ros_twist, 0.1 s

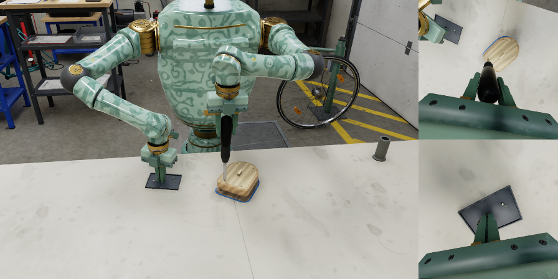R 414 -202 18, 1 0 -100, 44 90 1, 2. L 488 5 238, 0 0 -100, 0 100 0, 35. Camera 1355 -145 756, -84 10 -53, 11 99 0

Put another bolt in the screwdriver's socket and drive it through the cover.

right_twist: {linear: {x: 0.005, y: 0.017, z: 0.064}, angular: {x: 0.17, y: -0.03, z: -0.09}}
right_gripper: {position: 0.003}
left_twist: {linear: {x: -0.008, y: 0.001, z: -0.006}, angular: {x: 0.00, y: 0.00, z: 0.00}}
left_gripper: {position: 0.025}
